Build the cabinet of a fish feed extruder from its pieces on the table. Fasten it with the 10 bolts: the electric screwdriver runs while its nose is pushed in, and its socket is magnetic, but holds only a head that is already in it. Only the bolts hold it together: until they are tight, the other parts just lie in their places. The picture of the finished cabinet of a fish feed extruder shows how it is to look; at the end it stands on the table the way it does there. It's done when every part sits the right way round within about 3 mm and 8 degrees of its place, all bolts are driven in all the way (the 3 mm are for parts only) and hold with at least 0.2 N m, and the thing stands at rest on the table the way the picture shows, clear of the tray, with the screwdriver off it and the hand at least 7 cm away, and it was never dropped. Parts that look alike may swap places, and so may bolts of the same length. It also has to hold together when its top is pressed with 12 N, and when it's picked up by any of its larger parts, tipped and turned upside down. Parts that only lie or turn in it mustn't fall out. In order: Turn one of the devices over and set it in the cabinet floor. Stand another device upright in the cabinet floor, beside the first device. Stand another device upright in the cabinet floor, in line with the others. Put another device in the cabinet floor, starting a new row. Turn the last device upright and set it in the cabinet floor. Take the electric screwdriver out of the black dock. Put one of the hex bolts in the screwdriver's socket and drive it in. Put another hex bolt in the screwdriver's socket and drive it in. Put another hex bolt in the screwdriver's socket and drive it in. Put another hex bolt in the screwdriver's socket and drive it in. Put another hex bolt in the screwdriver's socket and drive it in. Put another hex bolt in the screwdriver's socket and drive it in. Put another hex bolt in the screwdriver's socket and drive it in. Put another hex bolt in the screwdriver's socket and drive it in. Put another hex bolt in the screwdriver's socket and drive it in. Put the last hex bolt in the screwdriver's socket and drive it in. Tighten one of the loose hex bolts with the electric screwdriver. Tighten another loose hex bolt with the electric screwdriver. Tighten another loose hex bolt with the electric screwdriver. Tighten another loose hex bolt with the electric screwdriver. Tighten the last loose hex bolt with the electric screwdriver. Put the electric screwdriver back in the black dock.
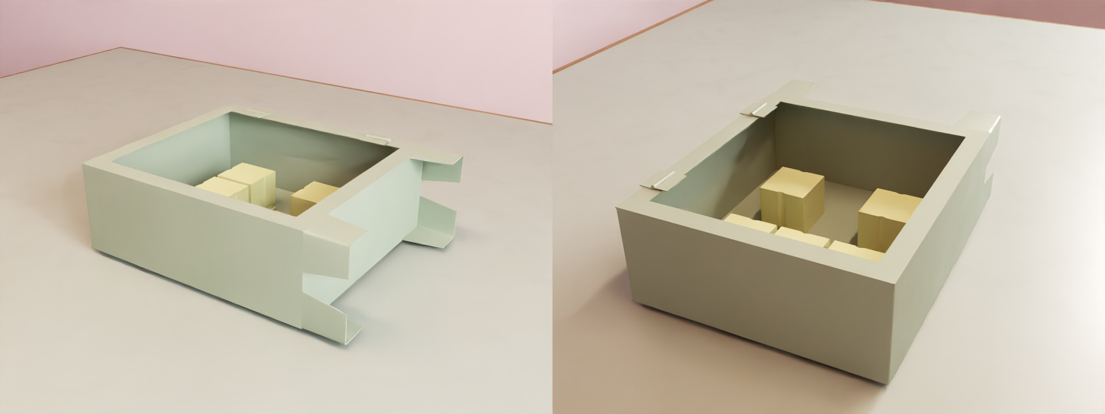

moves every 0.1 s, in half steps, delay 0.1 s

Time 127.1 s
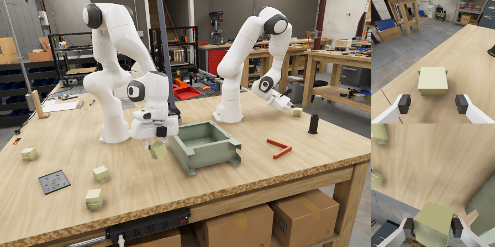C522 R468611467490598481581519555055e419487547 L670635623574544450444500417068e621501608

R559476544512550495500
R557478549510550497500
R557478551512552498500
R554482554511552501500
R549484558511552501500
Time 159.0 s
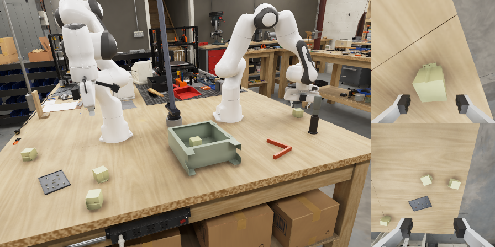C522 R414569460500600500531500405062e379483569 L679633619491599494598508481069e611495602

L496496501501450502500
L496496501500452503504
L496496501498452504500
L494496500495450504500
L496494498497450505500
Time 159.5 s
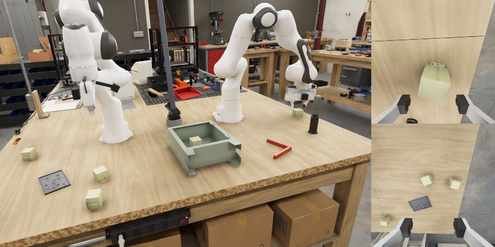C522 R415569460500600500531500405062e379483569 L678632619493599491596509528070e609494601

L497494500497450505500
L496494498497450505500
L494496500495450507500
L496496498492452506500
L496496501490452506503
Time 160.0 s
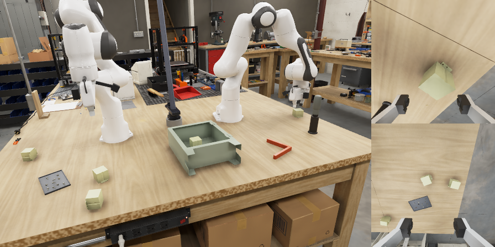C522 R415569460500600500531500405062e379483569 L677630619494599484571515568073e607493601

L497494500485452507500
L497494500484454509500
L496494498484454509495
L496494498483454511500
L497496500483456511500
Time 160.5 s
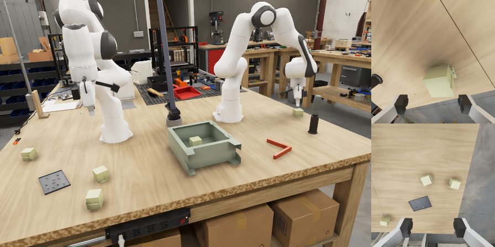C522 R414569460500600500531500405062e379483569 L676629619498596471534529590076e607492604

L499498498485462510500
L497502500488470510500
L497506500491478508500
L497512500495488504500
L498512501e512510487
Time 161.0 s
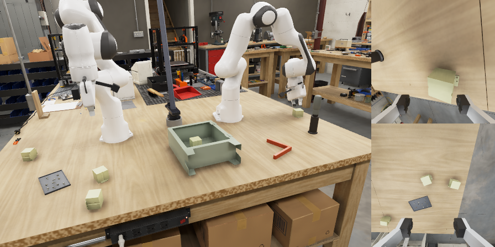C522 R415569460500600500531500405062e379483569 L675629618500591459500541591071e608492606

L500508500
hold
hold
L500500500
hold
L500500500498500501500
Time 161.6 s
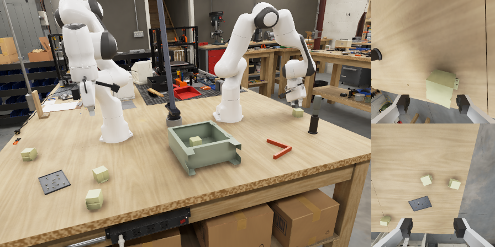C522 R415569460500600500531500405062e379483569 L675631618501591458498542591071e610494604

hold
hold
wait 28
L500506500
L501514502
L500524500500502500500
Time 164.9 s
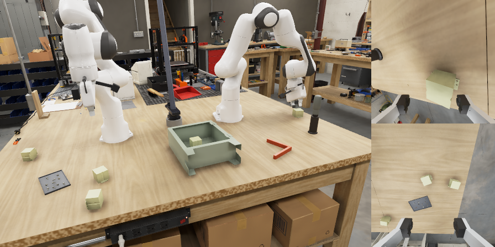C522 R414569460500600500531500405062e379483569 L675631618500591458498542591071e610494604

L500532500
L500532500500502500500
L501528502
L501516502
hold
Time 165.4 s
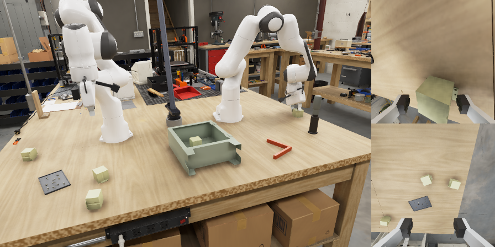C522 R415569460500600500531500405062e379483569 L675638619499591458500542591071e617499601

hold
L500498500500500500495
L500500500
L500500500500500500495
L500500500500500500495
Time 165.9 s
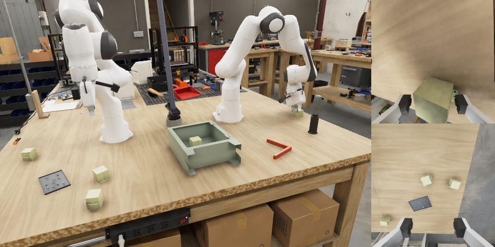C522 R415569460500600500531500405062e379483569 L675639619499591458500542591066e617499600

hold
L500500500500500500495
hold
L500500500500500500495
hold
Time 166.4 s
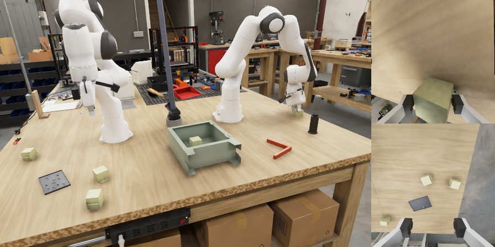C522 R415569460500600500531500405062e379483569 L675639619499591458500542591056e617499600

hold
hold
L500500500500500500495
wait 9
L498498501
L498490501
L500476500
L503456497
